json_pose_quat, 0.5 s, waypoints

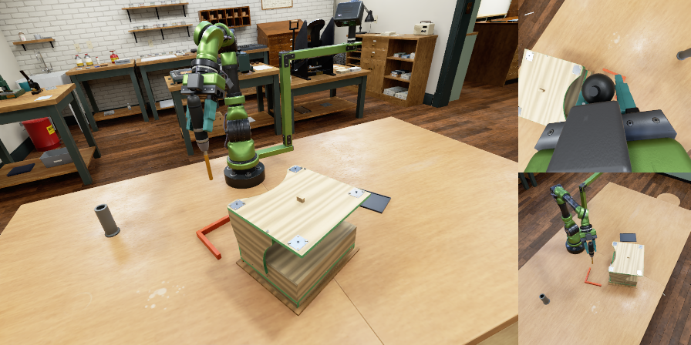R 309 -174 1128, 41 -34 -85, -66 -75 -1, 36. Camera 957 -238 1350, -83 26 -50, 35 93 -9
{"arm": {"position": [0.309, -0.174, 1.128], "rotation": [0.091, 0.899, -0.339, 0.260], "gripper": 0.036}}

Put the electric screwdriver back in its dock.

{"arm": {"position": [0.238, -0.352, 1.103], "rotation": [0.155, 0.790, -0.549, 0.226], "gripper": 0.026}}
